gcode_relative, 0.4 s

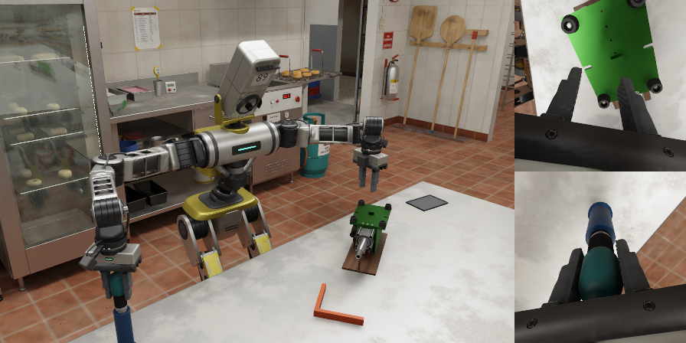R 441 -579 163, 0 0 -100, -64 -77 0, 34. L 405 296 210, 0 -1 -100, 100 -1 0, 40. Base. Camera 1354 -812 798, -77 53 -35, 57 82 -1

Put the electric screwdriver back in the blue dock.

T1 G91 G1 X-0.2 Y0.5 Z-3.2 A0.0 B0.0 C0.0 S25.0
